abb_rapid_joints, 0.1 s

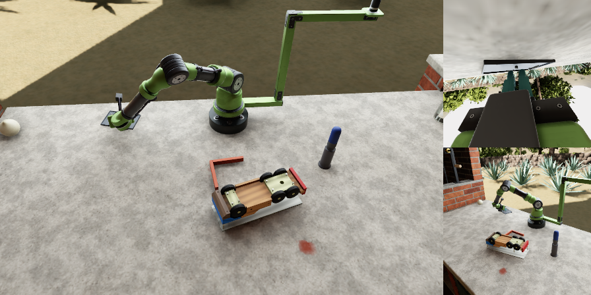R joints 44 54 -34 100 -53 52 -67, -17 -463 791, -77 -25 -59, 31 -95 0, 12. Camera 1060 -115 1685, -70 6 -71, 7 100 1
MoveAbsJ [43.6,53.6,-34.5,100.4,-53.5,51.8,-67.0], vmax, fine, tool0;
g_MoveTo 12.0;

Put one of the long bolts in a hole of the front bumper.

MoveAbsJ [44.2,54.9,-34.2,99.8,-53.3,51.1,-66.1], vmax, fine, tool0;
